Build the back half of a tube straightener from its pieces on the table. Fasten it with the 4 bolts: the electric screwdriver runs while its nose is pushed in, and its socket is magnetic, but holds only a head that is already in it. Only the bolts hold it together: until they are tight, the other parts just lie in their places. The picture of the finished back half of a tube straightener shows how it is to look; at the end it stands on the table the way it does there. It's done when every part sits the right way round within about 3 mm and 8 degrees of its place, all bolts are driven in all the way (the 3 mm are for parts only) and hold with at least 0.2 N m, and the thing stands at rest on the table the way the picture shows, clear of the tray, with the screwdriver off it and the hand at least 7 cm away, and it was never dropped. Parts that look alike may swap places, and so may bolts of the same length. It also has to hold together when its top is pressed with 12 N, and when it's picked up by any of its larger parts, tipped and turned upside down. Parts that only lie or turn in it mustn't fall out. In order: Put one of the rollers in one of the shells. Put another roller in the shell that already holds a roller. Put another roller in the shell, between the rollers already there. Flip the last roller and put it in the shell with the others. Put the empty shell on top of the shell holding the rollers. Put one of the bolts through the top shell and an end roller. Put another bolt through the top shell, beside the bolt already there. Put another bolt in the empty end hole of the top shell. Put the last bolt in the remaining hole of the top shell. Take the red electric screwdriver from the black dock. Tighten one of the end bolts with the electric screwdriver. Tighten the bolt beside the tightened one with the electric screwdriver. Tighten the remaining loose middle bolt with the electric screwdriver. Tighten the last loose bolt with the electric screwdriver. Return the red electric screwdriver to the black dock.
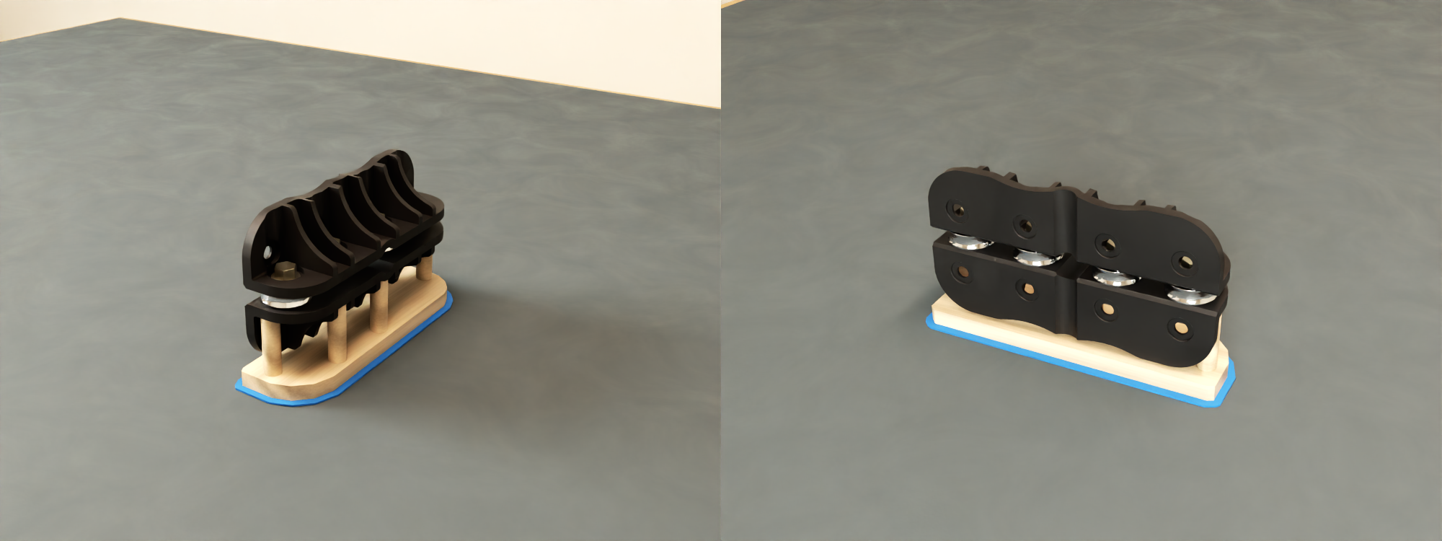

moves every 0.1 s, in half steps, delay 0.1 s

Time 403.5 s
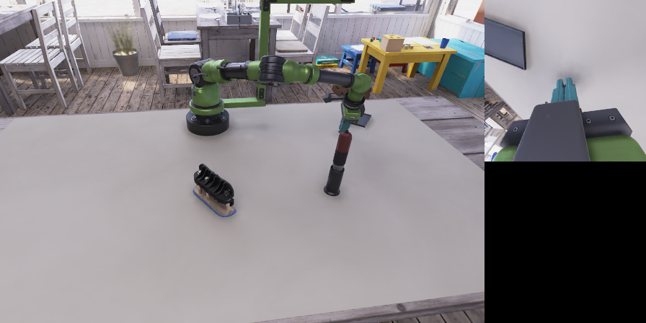C536 R602644503503596529490529405006e526573469

R501506502500500500514
R501504502500500500509
hold
R500500500
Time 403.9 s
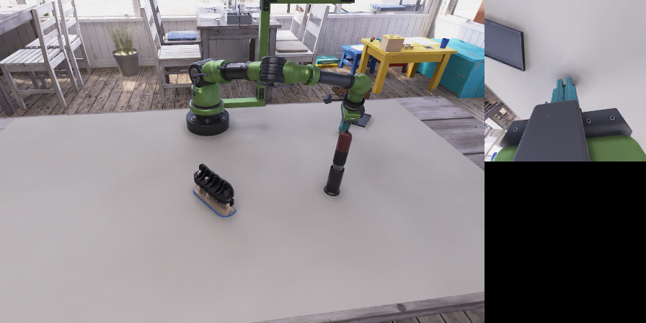C536 R602644503503596529489529405017e527573469

hold
hold
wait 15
R500498500
R500488500
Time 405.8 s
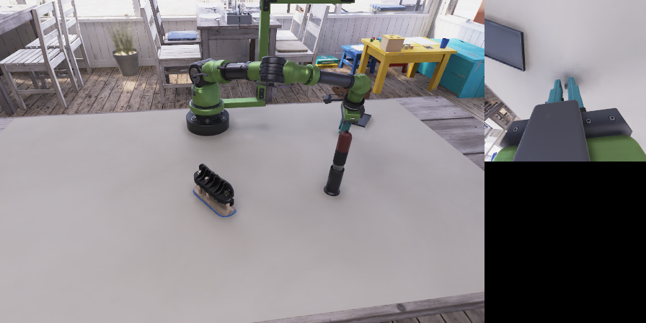C536 R602644503503596529489529405015e526573469

R500478500500502500500
R503474500498516501500
R502478503494532502500
R501488504491550504500
